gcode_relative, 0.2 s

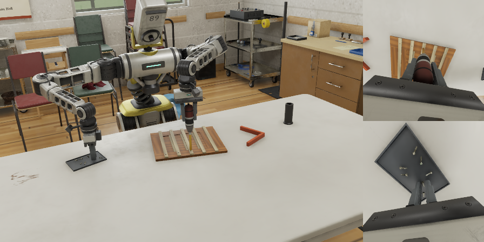R 349 -378 15, 0 0 -100, -97 23 0, 12. L 509 8 173, 0 0 -100, -26 -97 -1, 36. Base. Camera 1744 -518 734, -85 34 -39, 39 92 -5

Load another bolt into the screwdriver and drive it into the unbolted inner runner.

T1 G91 G1 X1.4 Y5.3 Z-0.9
T2 G91 G1 X-1.2 Y-0.8 Z-1.8 A0.0 B0.0 C0.0 S0.0
